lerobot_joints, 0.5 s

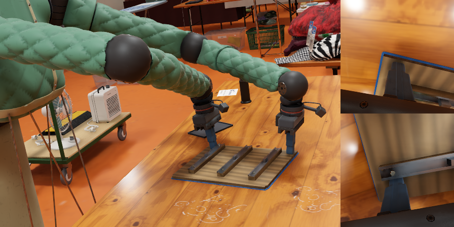R joints 79 2 -113 93 -110 69 106, 625 227 23, 11 -2 -99, -14 -99 1, 0. L joints 60 29 -73 70 68 -88 31, 886 195 22, -12 2 -99, -14 -99 -1, 0. Torso joints 762. Camera 1190 -1274 635, -41 87 -29, 91 38 -15
{"right_j1.pos": 79.0, "right_j2.pos": 2.4, "right_j3.pos": -112.9, "right_j4.pos": 92.8, "right_j5.pos": -110.4, "right_j6.pos": 69.5, "right_j7.pos": 105.9, "right_grip.pos": 0, "left_j1.pos": 60.0, "left_j2.pos": 29.0, "left_j3.pos": -73.1, "left_j4.pos": 70.3, "left_j5.pos": 68.4, "left_j6.pos": -88.4, "left_j7.pos": 30.7, "left_grip.pos": 0, "t1.pos": 762.2}

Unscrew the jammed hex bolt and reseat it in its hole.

{"right_j1.pos": 79.2, "right_j2.pos": 2.4, "right_j3.pos": -113.2, "right_j4.pos": 92.3, "right_j5.pos": -111.4, "right_j6.pos": 69.5, "right_j7.pos": 106.2, "right_grip.pos": 0, "left_j1.pos": 59.8, "left_j2.pos": 29.0, "left_j3.pos": -73.3, "left_j4.pos": 70.1, "left_j5.pos": 68.5, "left_j6.pos": -88.7, "left_j7.pos": 30.7, "left_grip.pos": 0, "t1.pos": 761.9}
